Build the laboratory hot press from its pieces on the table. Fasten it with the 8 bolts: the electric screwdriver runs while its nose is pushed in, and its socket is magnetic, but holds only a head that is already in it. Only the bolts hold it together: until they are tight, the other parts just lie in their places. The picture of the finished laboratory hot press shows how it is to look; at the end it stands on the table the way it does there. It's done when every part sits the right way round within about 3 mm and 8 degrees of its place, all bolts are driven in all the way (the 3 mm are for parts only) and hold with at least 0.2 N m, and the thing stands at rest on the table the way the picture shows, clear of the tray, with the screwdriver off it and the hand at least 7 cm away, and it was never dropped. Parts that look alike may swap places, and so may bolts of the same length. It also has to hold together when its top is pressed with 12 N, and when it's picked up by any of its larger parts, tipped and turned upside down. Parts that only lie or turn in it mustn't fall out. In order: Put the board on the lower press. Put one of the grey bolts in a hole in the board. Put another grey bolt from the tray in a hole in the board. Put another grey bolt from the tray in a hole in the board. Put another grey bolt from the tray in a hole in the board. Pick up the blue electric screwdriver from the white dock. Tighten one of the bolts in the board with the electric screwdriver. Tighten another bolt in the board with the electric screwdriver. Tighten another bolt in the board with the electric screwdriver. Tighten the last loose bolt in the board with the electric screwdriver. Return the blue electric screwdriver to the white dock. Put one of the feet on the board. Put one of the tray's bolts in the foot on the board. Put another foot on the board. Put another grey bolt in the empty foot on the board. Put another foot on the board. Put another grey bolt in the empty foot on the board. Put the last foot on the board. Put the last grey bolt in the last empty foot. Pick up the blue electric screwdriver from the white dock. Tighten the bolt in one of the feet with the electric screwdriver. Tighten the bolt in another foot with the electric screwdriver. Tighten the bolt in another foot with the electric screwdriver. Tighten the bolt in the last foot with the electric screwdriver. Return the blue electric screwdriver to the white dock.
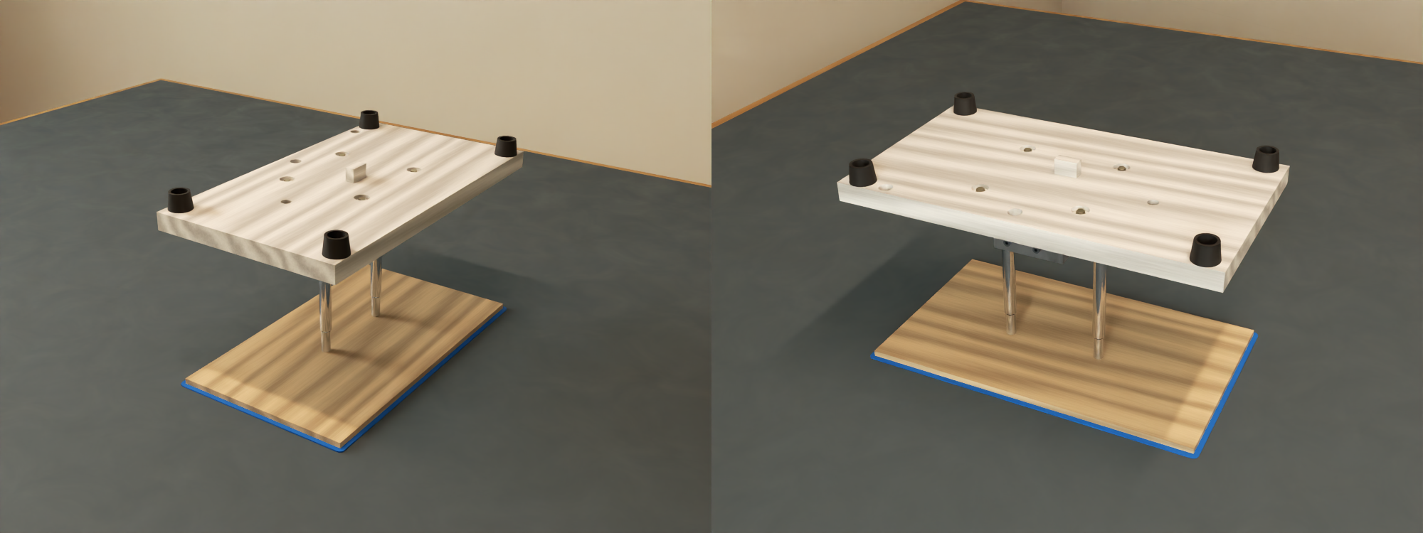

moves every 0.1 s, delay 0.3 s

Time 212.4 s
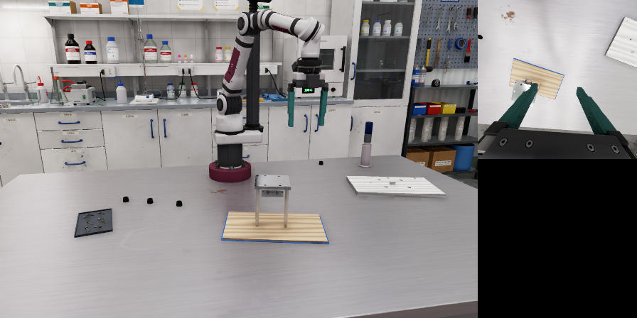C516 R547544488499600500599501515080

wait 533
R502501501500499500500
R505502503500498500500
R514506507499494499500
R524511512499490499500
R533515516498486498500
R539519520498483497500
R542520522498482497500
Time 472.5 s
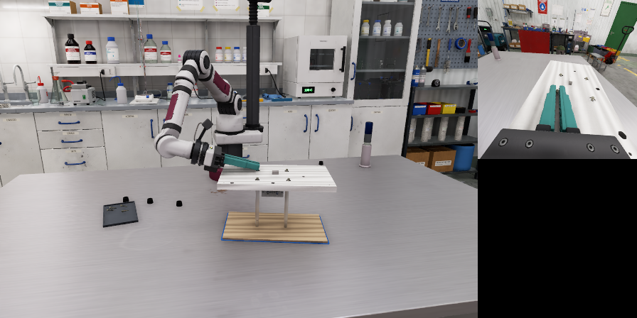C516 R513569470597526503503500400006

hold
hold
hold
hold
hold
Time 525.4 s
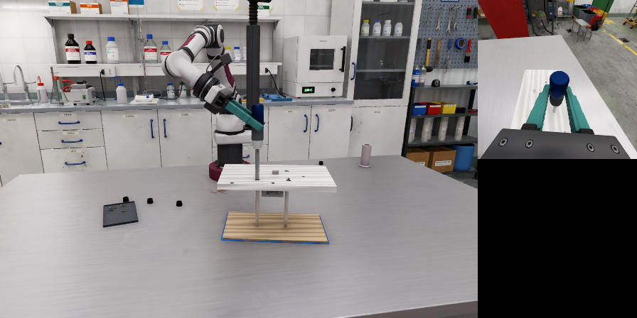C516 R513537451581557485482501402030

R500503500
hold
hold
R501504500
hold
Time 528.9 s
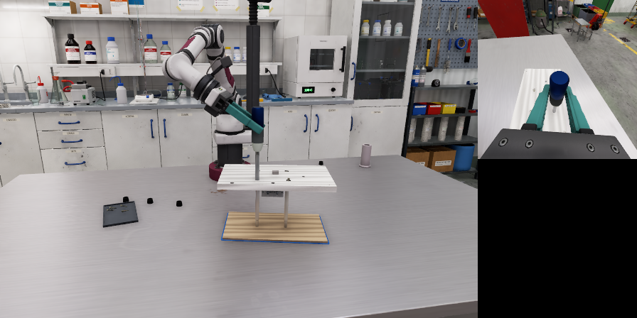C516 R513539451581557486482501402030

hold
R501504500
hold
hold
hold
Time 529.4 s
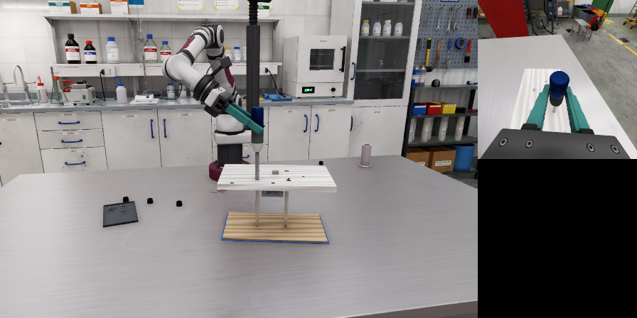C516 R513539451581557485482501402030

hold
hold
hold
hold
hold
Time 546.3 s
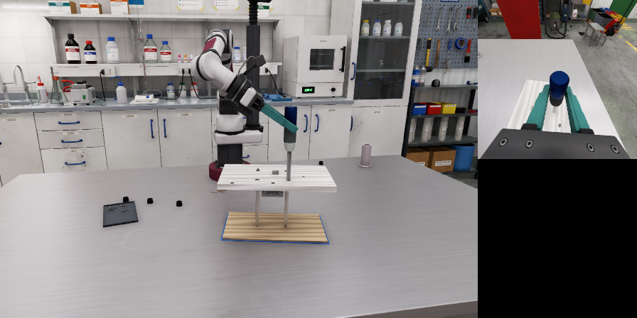C516 R533539449582557497496500400030

R501504500
hold
hold
hold
hold
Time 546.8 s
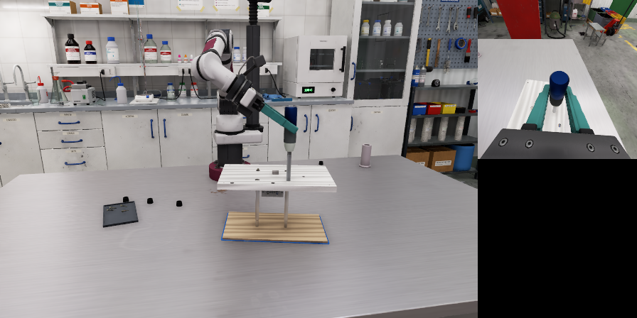C516 R533539449582557497496500400030

hold
R500504500
hold
hold
R501504500
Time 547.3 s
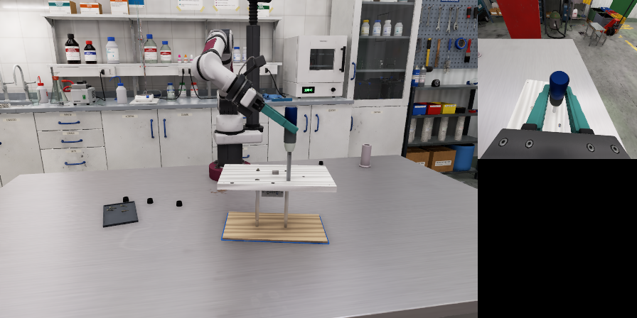C516 R533539449582558497496500400030

hold
hold
hold
hold
hold
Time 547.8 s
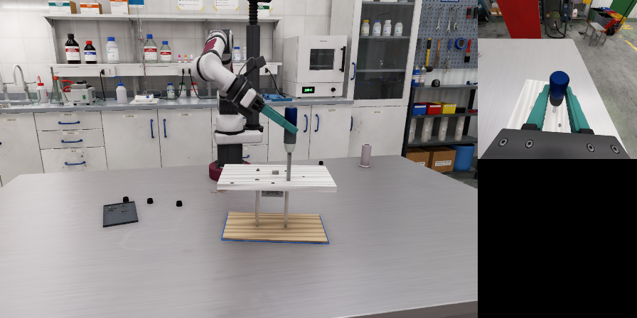C516 R533539449582557497496500400030

hold
hold
hold
hold
hold
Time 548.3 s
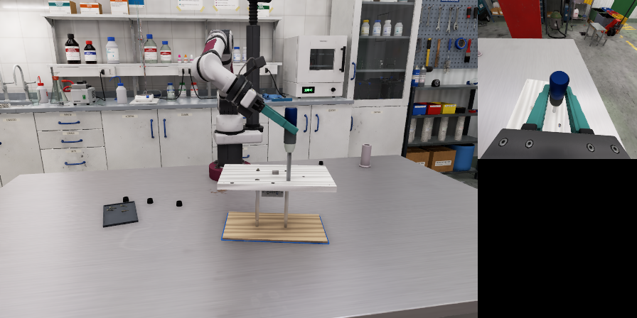C516 R533539450582558498497500400030

hold
hold
hold
hold
hold
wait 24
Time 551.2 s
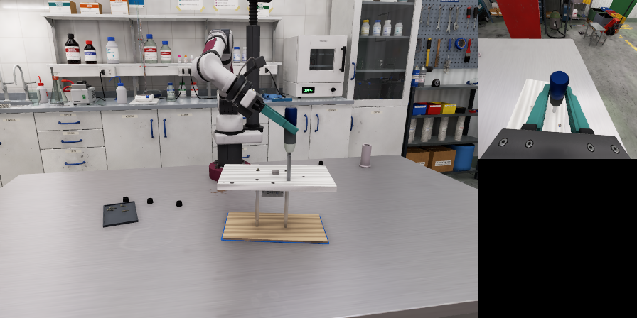C516 R533539449582557497496500400030

hold
hold
hold
hold
hold
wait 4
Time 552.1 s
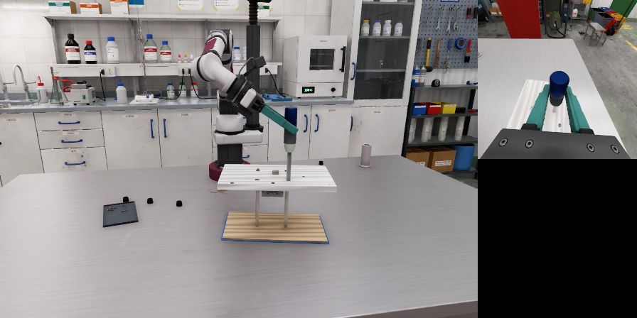C516 R533539449582557497496500400030

hold
R500501500
R500493500
R499487501
R497485504
R491488510500499500500
R482492520500497500500
R475494529500496500500
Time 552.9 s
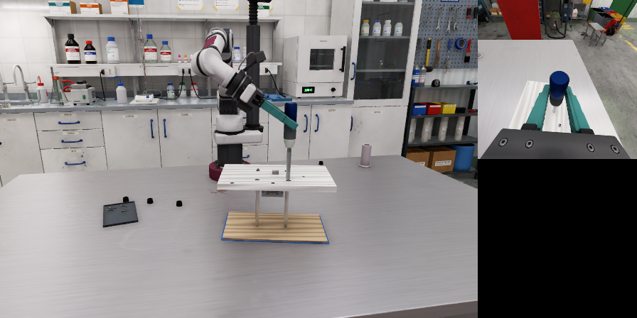C516 R533536450582558497496501400030

R470496534500496500500
R470496533501496500500
R477497526501496500500
R485500518
R492506509
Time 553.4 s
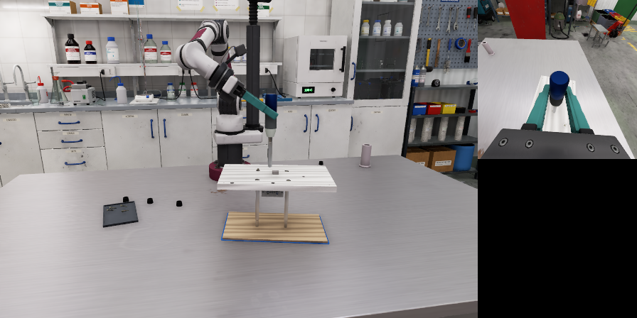C516 R521532463582557500500499400030

R498509503
R500506501
hold
hold
hold
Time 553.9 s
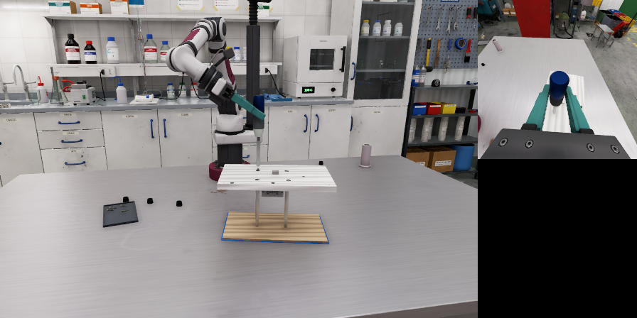C516 R515534470582557503503500400030

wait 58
R500501500
R500502499
R500502499
R500502500
hold
R499501500
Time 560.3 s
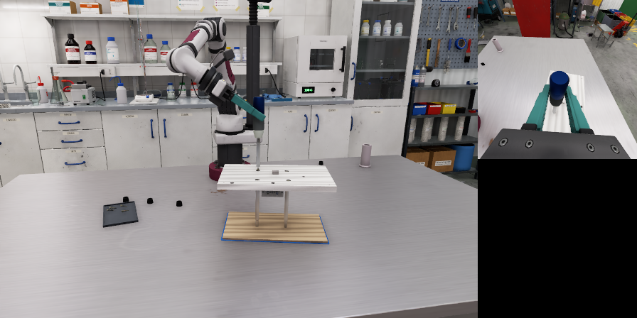C516 R515535470582557503503500400030

hold
R500500500
R500500501
R500501501
R500501500
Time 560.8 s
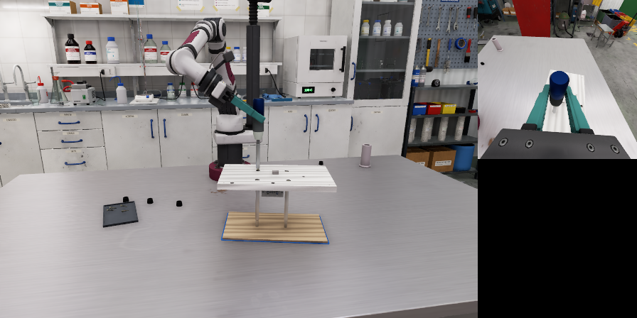C516 R515536470582557503503500400030

R500502500
R500503500
R500503500
R500504500
R500505500
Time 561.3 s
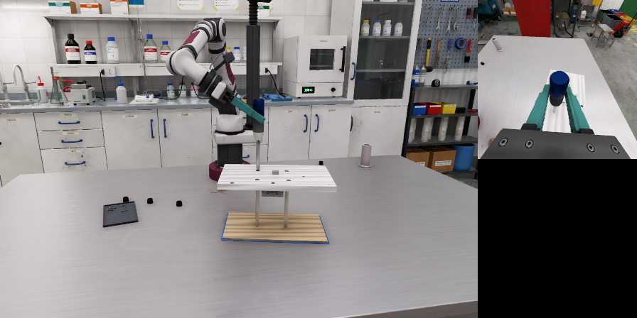C516 R515536470582557503503500400030

hold
R500504500
R500504501
hold
R500503500
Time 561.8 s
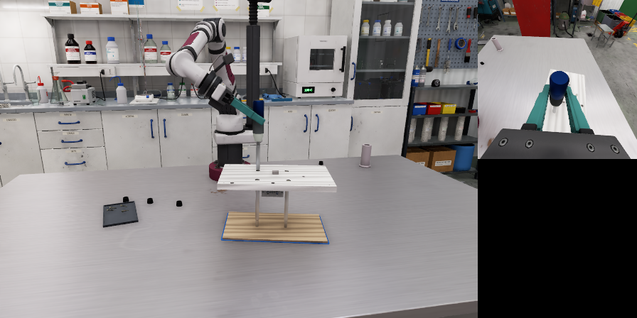C516 R515537470582557503503500400030

hold
hold
hold
R501504500
hold
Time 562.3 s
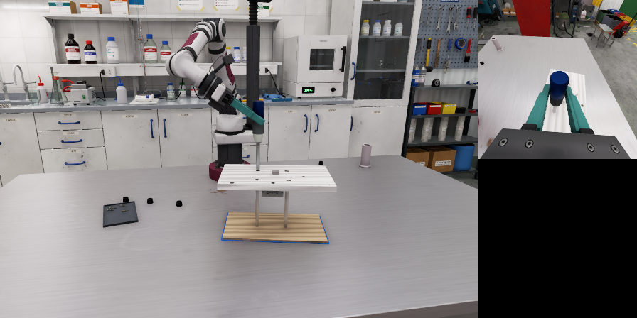C516 R515538470582557503503500400030

hold
hold
R500503500
hold
R500504500
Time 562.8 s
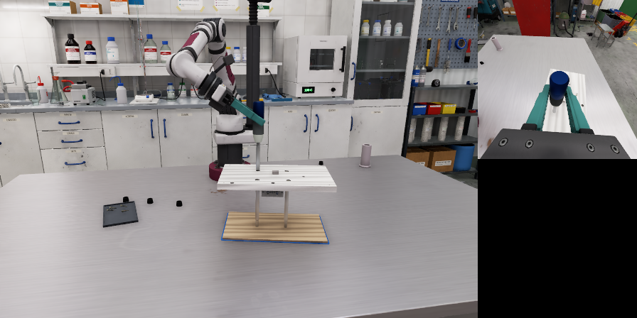C516 R515538470582557503503500400030

hold
hold
hold
hold
R500504500
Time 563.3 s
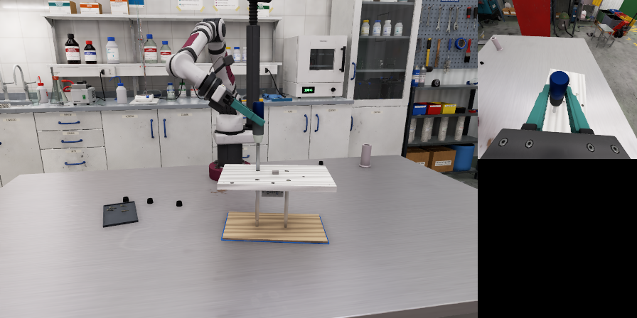C516 R515538470582557503503500400030

hold
hold
hold
hold
R500504501
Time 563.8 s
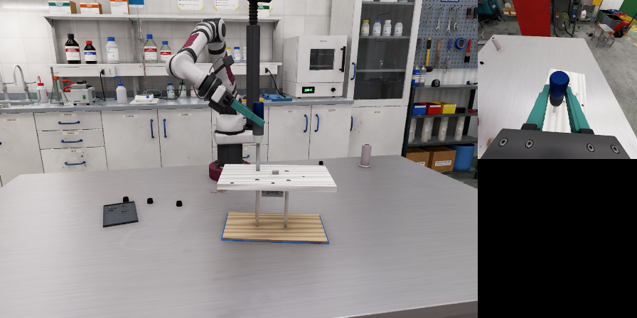C516 R515538470582557503503500400030

hold
R500504500
hold
hold
hold
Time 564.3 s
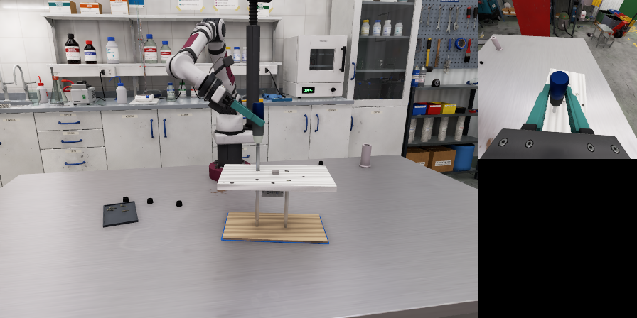C516 R515539470582557503503500400030

hold
hold
hold
R501504500
hold
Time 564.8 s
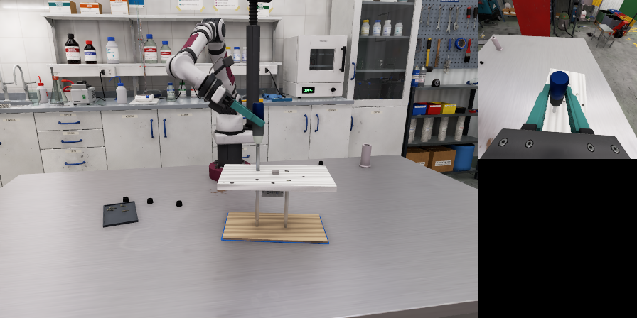C516 R515539470582557503503500400030

hold
hold
R500504500
hold
hold
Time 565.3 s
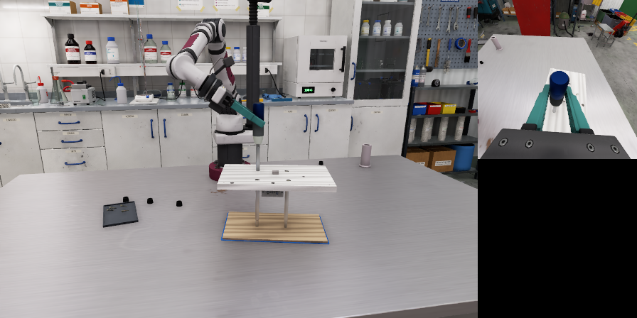C516 R515539470582557503503500400030

hold
hold
R500504500
hold
hold
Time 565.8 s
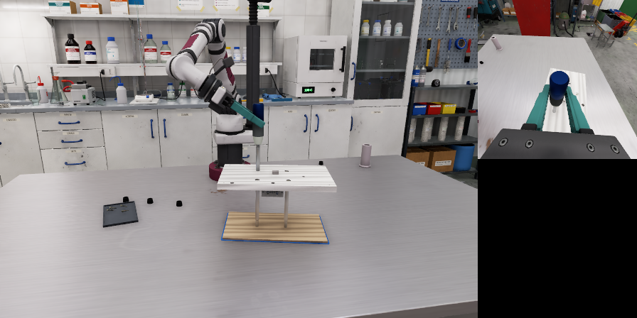C516 R515539470582557503503500400030

hold
hold
hold
hold
hold
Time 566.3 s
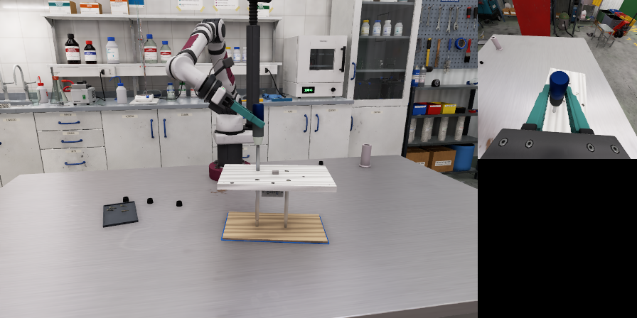C516 R515539470582557503503501400030

hold
hold
hold
hold
hold
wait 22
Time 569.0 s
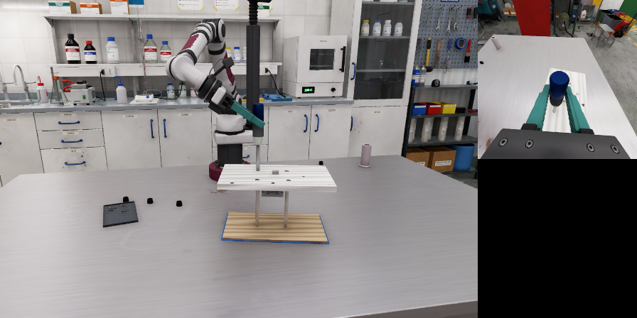C516 R515539470582557503503501400030

hold
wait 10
R500502500
R500495500
R501487500
R504476500500499500500
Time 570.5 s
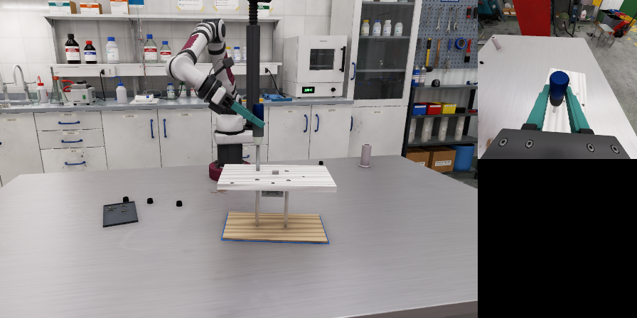C516 R515539470582557503503501400030

R509468500500498500500
R521477500500495500500
R534491501500493500500
R544498502500491500500
R550498504499490500500
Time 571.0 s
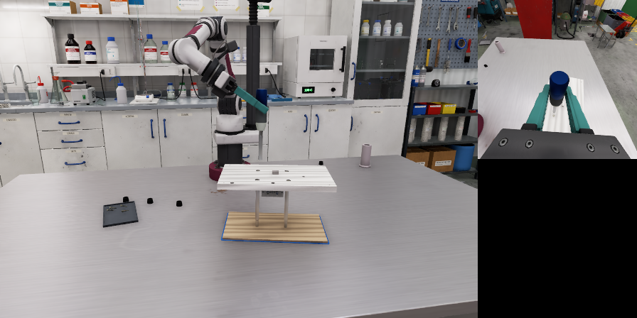C516 R518529470581558505506500400030

R552499507499490500500
R551499510500490499500
R550499512500490499500
R550500515499490500500
R549500518499490500500
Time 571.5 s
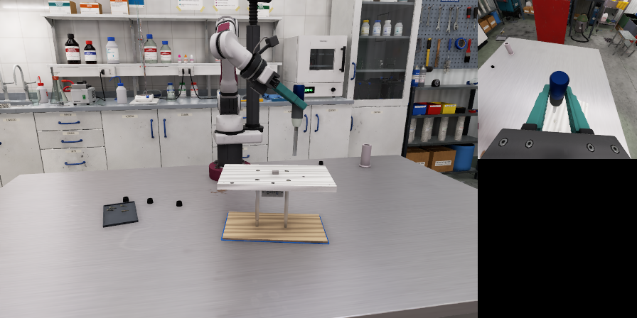C516 R544528472578559520524501403030

R548499521500491499500
R548499523500491499500
R547499525500491499500
R545499527500491499500
R543499529500491499500
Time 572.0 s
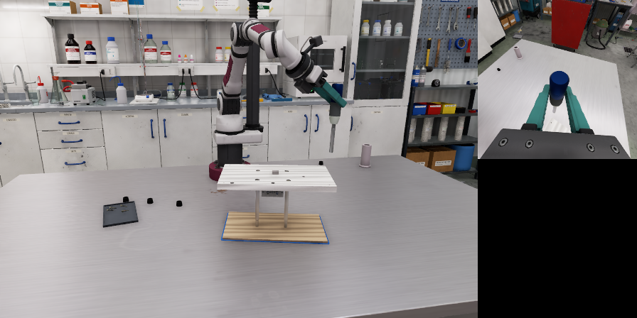C516 R571528482573560534542500409030

R542500531500491500500
R540501533500491500500
R538500536500491499500
R537499538500492499500
R535499539500492499500
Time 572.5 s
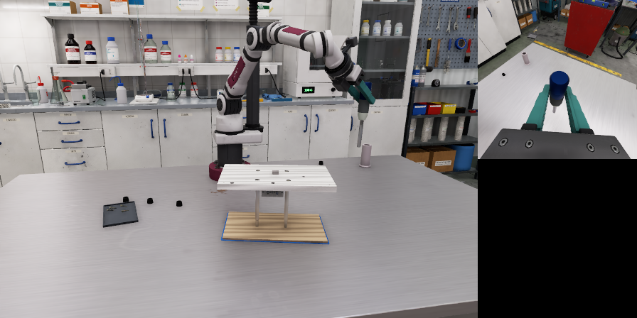C516 R597528499564561547559500419030

R533499540501492499500
R531499542501492499500
R529499543500492499500
R527499544500492499500
R525500546501492499500
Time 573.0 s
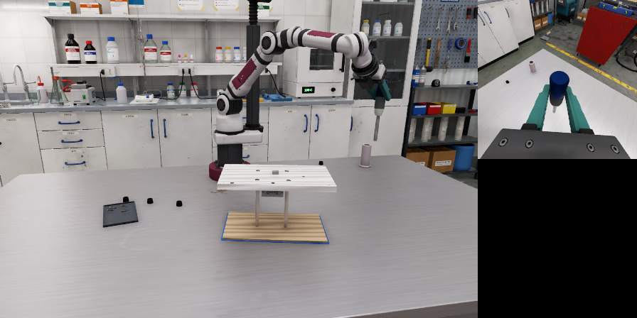C516 R614528519557560556570500428030

R522500548501492499500
R521499549501492499500
R519499549501492499500
R516499549501492499500
R514500550501492500500
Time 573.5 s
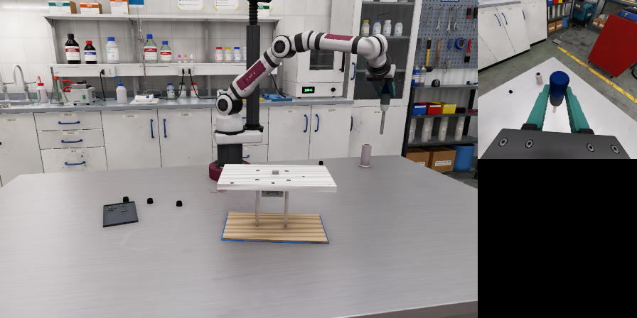C516 R628528544548560564580500440030

R512500550501493500500
R510501551501493499500
R509503551501492499500
R506511551501493500500
R504520549501493500500
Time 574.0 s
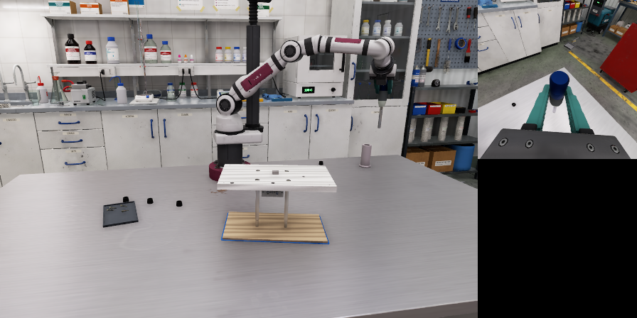C516 R637528574537559572589500454030

R503530543501494500500
R502536537501495499500
R500536525501497499500
R499532514500498500500
R499522505
